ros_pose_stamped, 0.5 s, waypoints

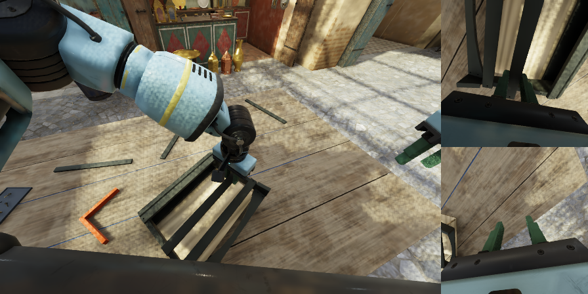R 432 -440 257, 0 0 -100, -9 -100 0, 46. L 432 -12 125, 0 0 -100, 60 80 0, 23. Base. Head 4 49. Camera 195 6 538, 66 5 -75, 7 -100 0
right_pose: {position: {x: 0.4321, y: -0.4404, z: 0.2571}, orientation: {x: 0.999, y: -0.046, z: -0.001, w: 0.001}}
right_gripper: {position: 0.0457}
left_pose: {position: {x: 0.4319, y: -0.0125, z: 0.1247}, orientation: {x: -0.318, y: -0.948, z: 0.002, w: 0.002}}
left_gripper: {position: 0.0227}
base: {forward: 0.0000, left: 0.0000, turn_left: 0.000}
head: {pan: 0.071, tilt: 0.852}

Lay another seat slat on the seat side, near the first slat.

right_pose: {position: {x: 0.4322, y: -0.4404, z: 0.2571}, orientation: {x: 0.999, y: -0.046, z: -0.001, w: 0.001}}
left_pose: {position: {x: 0.4313, y: -0.0122, z: 0.1095}, orientation: {x: -0.316, y: -0.949, z: 0.006, w: -0.007}}
left_gripper: {position: 0.0001}
